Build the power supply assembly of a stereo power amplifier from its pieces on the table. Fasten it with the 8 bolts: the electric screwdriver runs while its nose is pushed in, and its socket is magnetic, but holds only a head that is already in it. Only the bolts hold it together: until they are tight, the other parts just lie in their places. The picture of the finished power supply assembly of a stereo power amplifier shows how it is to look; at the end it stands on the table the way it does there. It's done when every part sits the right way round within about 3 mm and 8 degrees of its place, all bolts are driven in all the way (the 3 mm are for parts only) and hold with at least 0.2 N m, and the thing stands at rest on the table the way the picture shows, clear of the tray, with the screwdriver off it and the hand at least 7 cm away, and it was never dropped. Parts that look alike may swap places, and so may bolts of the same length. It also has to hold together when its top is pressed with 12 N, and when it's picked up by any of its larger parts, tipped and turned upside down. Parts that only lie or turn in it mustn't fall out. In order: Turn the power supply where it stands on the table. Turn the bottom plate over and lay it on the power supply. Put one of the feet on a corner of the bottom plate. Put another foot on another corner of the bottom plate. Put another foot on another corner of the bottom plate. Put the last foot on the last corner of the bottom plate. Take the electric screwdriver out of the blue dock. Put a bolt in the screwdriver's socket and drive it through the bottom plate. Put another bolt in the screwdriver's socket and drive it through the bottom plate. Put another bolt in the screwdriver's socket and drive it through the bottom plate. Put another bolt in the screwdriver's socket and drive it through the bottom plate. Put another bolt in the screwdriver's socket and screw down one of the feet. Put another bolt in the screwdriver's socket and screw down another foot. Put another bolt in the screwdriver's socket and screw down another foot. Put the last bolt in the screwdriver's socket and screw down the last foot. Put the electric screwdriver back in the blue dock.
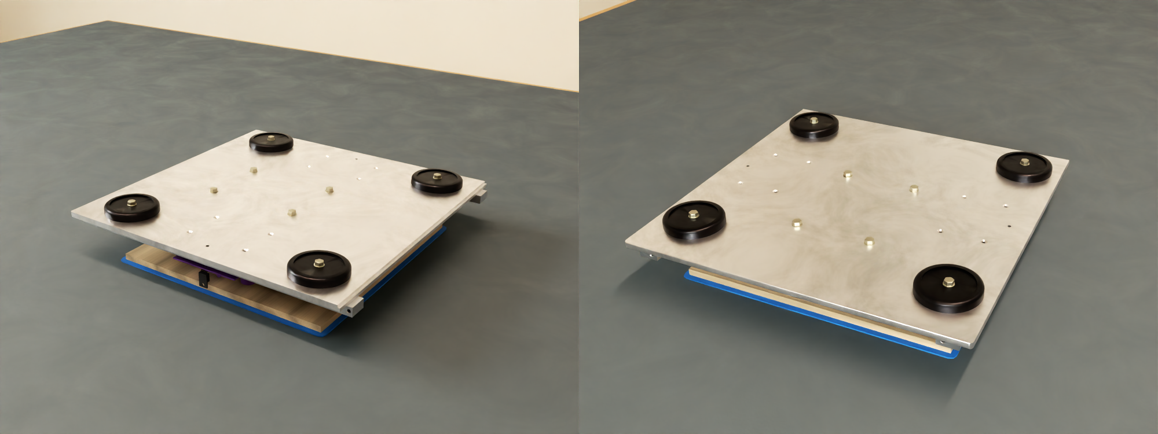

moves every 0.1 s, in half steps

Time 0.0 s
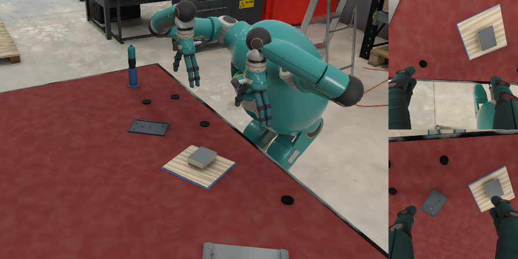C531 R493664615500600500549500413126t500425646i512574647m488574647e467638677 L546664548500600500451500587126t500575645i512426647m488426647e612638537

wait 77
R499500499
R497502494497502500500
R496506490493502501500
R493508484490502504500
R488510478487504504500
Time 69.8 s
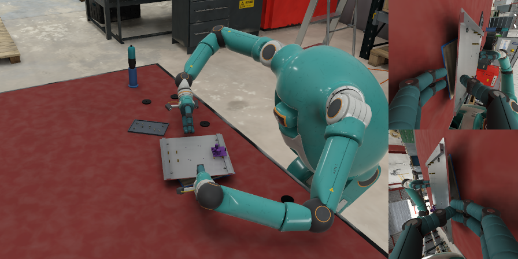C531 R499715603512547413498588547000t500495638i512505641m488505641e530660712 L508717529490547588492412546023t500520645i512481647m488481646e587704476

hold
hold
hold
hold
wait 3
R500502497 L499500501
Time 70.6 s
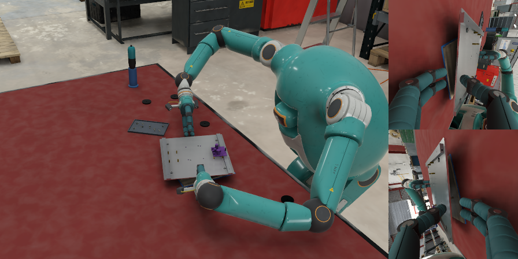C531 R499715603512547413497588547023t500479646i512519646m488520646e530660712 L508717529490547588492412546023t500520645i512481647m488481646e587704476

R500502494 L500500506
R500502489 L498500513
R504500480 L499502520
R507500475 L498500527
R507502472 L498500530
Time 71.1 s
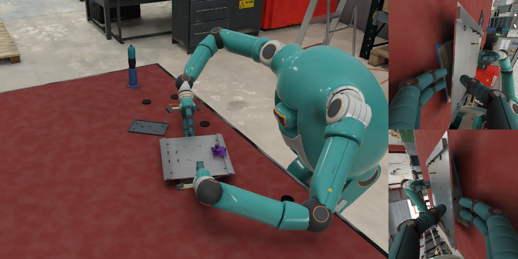C531 R499715599512547413498588547023t500479646i512519646m488520646e528661710 L508717533490547588491412546023t500520645i512481647m488481646e586705477

R504502472499500501500t500501500i500499500m500499500 L496500531t500499500m500501500
R504502475 L496500528
R504502480 L498500521i500501500
R502504487t500507498i500495499m500495499 L501502513t500489496i500509497m500508497
Rt500518493i500487496m500487496 L500502506t500478490i500518493m500517494
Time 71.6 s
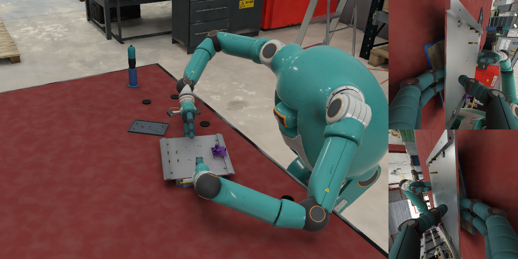C531 R500716593512547412497588547016t500483645i512517646m488517646e525664707 L507717540490547588492412546013t500515644i512485646m488485645e585706479

Rt500527486i500479491m500479491 Lt500471485i500524490m500523491
R500500500t500523488i500481492m500481492 Lt500482490i500517493m500516493
Rt500492505i500503502m500503502 Lt500509505i500496502m500496502
R500498500t500502501i500494499m500494499 L500498500499500501500t500497500i500506499m500506499
R499500499t500513494i500485494m500485494 L500500500t500485492i500515493m500515493
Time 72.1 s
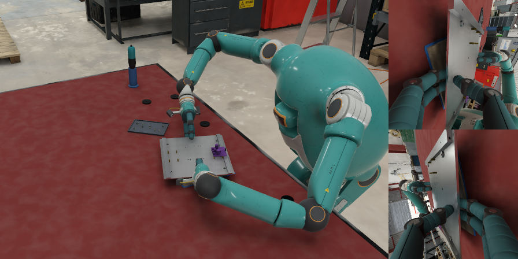C531 R500716593512547412497588547001t500493642i512511645m488512645e525664707 L507718540490547588492412547002t500507642i512489645m488489645e585706479

Rt500520488i500481491m500481491 Lt500477486i500521490m500521490
Rt500517491i500483493m500484493 Lt500482489i500517492m500517492
Rt500514493i500485494m500486494 Lt500482490i500518492m500518492
R500500500t500522486i500478489m500479489 Lt500479487i500521490m500521490
R500502500t500523485i500477488m500478489 Lt500478486i500522489
Rm500477489 L500502500m500522489
Rt500523485
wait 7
R499494499500498497500 L499492499500500497500
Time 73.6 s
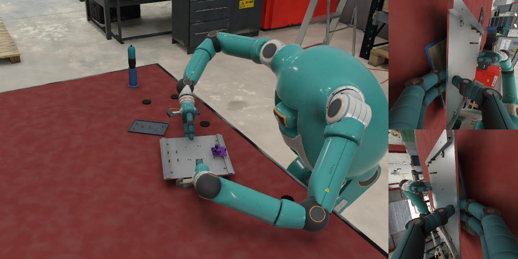C531 R500717593512546412497589546000t500495642i512510645m488510645e525664707 L507718540490547588492412546000t500505641i512491645m488490645e585706479

R494478497500498494500 L496476498502500496500
R492462497499500493500m500477488 L494462500504500493500t500478486
R494458500498500489500i500477488 L497458500505498490500i500522488
R494462500496500484500 L497462500506498486500
R493466498496500481500 L494466500508498482500
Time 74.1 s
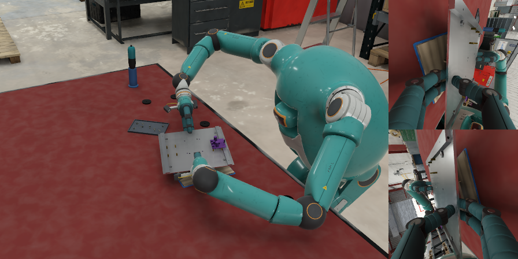C531 R499708592517544412505589545000t500495642i512510645m488510645e524662706 L506710540493544589484411543000t500505641i512490645m488490645e582703478

R492468500497500476500e492492491 L494466500511498479500
R492470500495500474500 L496468498512496478500e483496508
R493470498497500473500 L497470500512496475500
R493472498495500469500 L499474499514496471500
R490472498496502466500 L499472499515494469500
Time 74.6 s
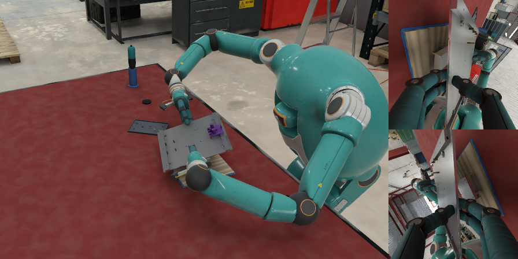C531 R497701592526536410525587542000t500495642i512510645m488510645e522662704 L505702540499536593465413534000t500505641i512491645m488490645e577701479

R492476500497502465500 L499476501515492469500
R493476498496502466500 L499476501515492469500
R494478497496504466500 L499476501514492468500
R494480497498504466500 L499476501514492468500i500522489
R494480497498504466500 L499478501515490469500
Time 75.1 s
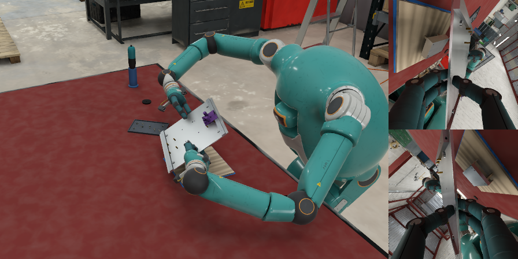C531 R494694592534522409556574538000t500495642i512509645m488510645e520664702 L504694539501522598435426517000t500505641i512491645m488490645e576700479

R497480497498504466500 L500482500515490469500
R499484496500506465500 L503484500514490468500
R499484496500506465500 L504484502514488468500
R497486497501506466500e499496499 L503486503514488468500i500521489
R497486497501508466500 L503486503514488468500
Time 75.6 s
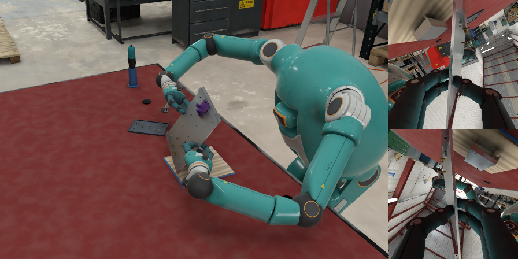C531 R493689591535510407578552535000t500495642i512509645m488510645e520665701 L504690539496509600415448501000t500505641i512491644m488491645e580702478

R497486497501508466500t500524484i500478489 L503486503512486469500
R500490497504506466500 L504490504512486469500
R500490497504508466500 L505490506512486469500t500477485
R499492496504508466500 L505492506511486468500
R500494497507508466500m500478489 L505492506511486468500
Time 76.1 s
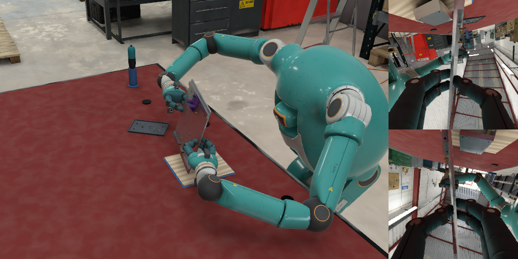C531 R492686591530502405593522530000t500495642i512509645m488509645e520664702 L505687539484501599404477485000t500506642i512491644m488491644e587703475

R500494497508508468500i500479489 L504494504511486468500
R502496496508508468500 L507496504511486468500
R502498496508508468500m500479489 L507496504508486468500i500520490m500520490
R502500496508508468500t500525483 L507498504508486468500
R503500497510508469500 L508500506508486468500t500476484
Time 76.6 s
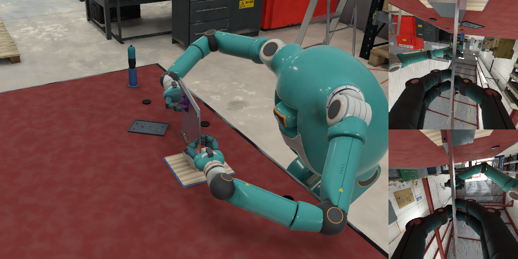C531 R491685591524501403597491524000t500494642i512509645m488509645e521662704 L506686539471499596405509472000t500506642i512492644m488491644e595702471

R503502497511508468500 L508502506508486468500
R503504497511508468500i500480490e501480504 L508502506507486466500
R503504497512508469500t500526482m500480490 L507504504507486466500
R503506497515508469500 L508506506505486468500
R504506496515508469500 L508504506505486468500t500475483
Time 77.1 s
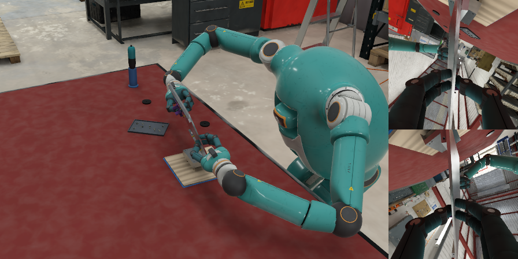C531 R491687591518506402590460514000t500494643i512508644m488509644e522657705 L508687540460503591417541462000t500507642i512492644m488492644e602697465

R504510496515506469500 L510508505505488468500i500519491m500519491
R504510496517506471500 L510510505504488466500
R504512496518506472500t500527481i500481491 L508512506504488466500
R504512496518506472500 L508512506504488466500
R504514496519504471500m500481491 L508514506503488465500t500474482
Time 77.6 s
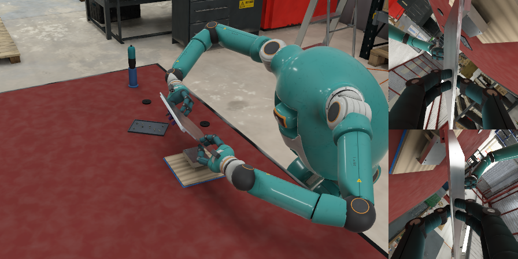C531 R491690591516516403576435502000t500493643i512508644m488508644e522653705 L510690540452513587439566457000t500507643i512492644m488492644e606686460

R506516497519504471500 L508514506501488466500
R506518497519504471500 L508514506501490466500i500518492m500518492
R506518495521504472500t500528480 L508516506503492465500t500473481
R504518493521504472500i500482492 L508518506503492465500m500517492
R504520493524502473500m500482492 L510518507503492465500i500517492
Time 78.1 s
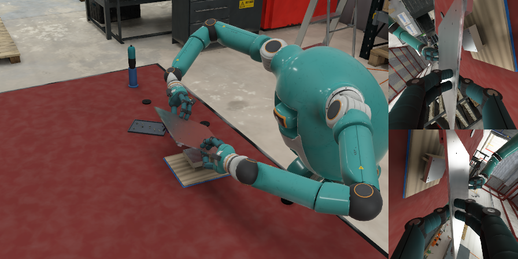C531 R492695591519527405557418488000t500492643i512508644m488508644e520650702 L511695541451525583466582455000t500508643i512493644m488493644e605673456

R506522495524500473500 L508520506501492466500
R507522493522500474500m500483492e482482475 L508522503501492466500
R507524493522500477500i500483493 L508522503500494467500i500516493m500516493e486474500
R507526493521500478500e482490475 L507524504500496470500
R509532495519500479500 L511532506501496472500
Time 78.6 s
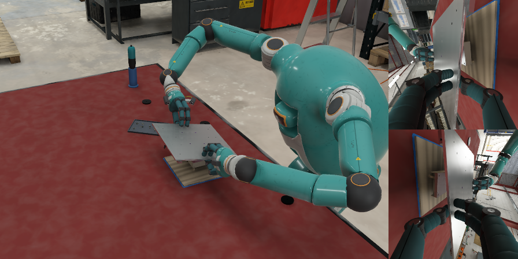C531 R493703590528539413532410470000t500491644i512508644m488508644e516647697 L514703541457539581500590456000t500510643i512493644m488493644e602666456

R506520495518500484500t500530479m500484493 L507522504499496476500m500515493
R510538496518498484500t500530478i500484493 L511536506498498477500t500470479
R507530496515498489500 L507528504498498483500i500515494
R509532495510498493500 L508532503499500487500
R510536496509500495500i500484494 L508534503499500490500m500515494
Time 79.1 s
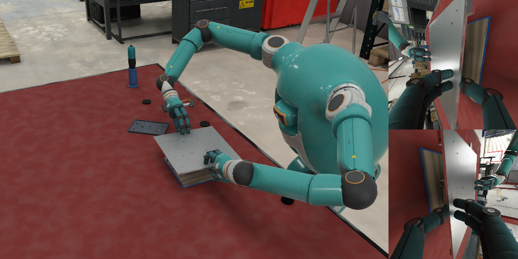C531 R494709590534545417520411460000t500491644i512508644m488508644e512648692 L516710541462545581516589458000t500510644i512493644m488493644e600666456

R510532499 L508528503
Rt500531477i500485494 L506512503497500497500t500469478
hold
R503500497t500532477m500485493
L500500503m500515494
Li500514494
Lt500469477m500514494
Rt500532476
Rm500485494
Ri500485495
Li500514495
Ri500486495
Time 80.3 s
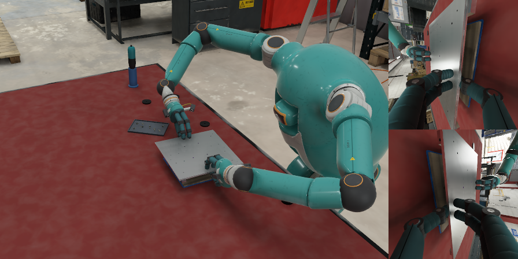C531 R495714590535545418518411458000t500491644i512508644m488508645e512650691 L517714541463545581520589459000t500510644i512493644m488492644e600667457

hold
Rt500532475
Lt500468476
Rt500533475m500486494
Li500513495m500513495
hold
hold
Lt500468475
Rt500533474
hold
Rm500486495
hold
Ri500487496
Li500513496
hold
Rt500533473i500486495 Lt500467474
hold
hold
Rm500486495 Lm500512496
Li500513495
hold
R504500496504498502500
hold
Rm500487495
Li500512496
Ri500486495
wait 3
Ri500487495 Lm500511496
hold
hold
Rm500487496
L500500503
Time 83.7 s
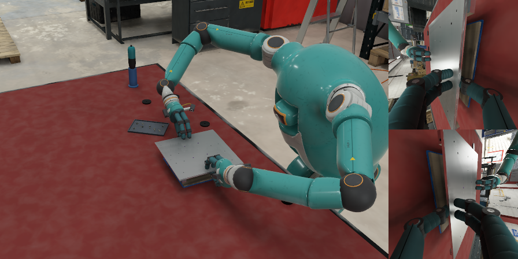C531 R495714590536546418518411458000t500491644i512508645m488508645e512650691 L517714541463545581520589459000t500510644i512492644m488492644e600667457

R503504497 L501504504m500511497
R503510497 L501508504496500501500
R504512496503498503500 L501510504
R504510496i500487496 L503508506
R506508497 L504506504
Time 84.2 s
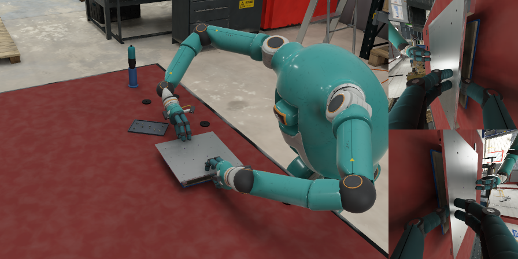C531 R495717590536546419518411458001t500491644i512509645m488509645e511651690 L518717542463546581520589459001t500509643i512492645m488492645e600668457

R507506496 L504504504
R509504497 L504502504
R507504499 L503502506
R506504497i500486495 L503502506
R504504496 L501502504
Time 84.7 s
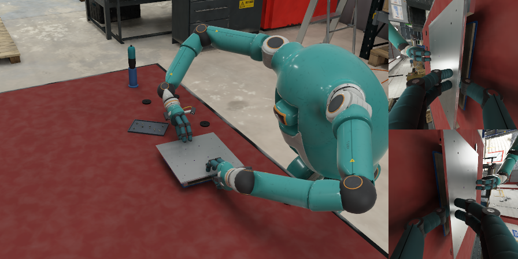C531 R496718591536546419518411458001t500491643i512509645m488509645e511652690 L518718542463546581520589459001t500509643i512492645m488492645e601669457

L501502504i500512496
R503502497 L500502506
L498502507
R501502499 L497502506
R501504499 L498502507
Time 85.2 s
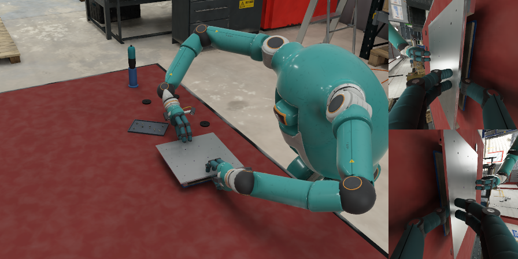C531 R495718591536546419518411458001t500491643i512509646m488509645e511652690 L518718542463545581520589459001t500509643i512491645m488491645e600669457

R501504499
L497502508
hold
Rt500530475i500484494m500484494 Lt500470476i500515495m500515495
R501500499t500530476i500483493m500483493 Li500516494m500516494
hold
Lm500517493
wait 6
Ri500482492
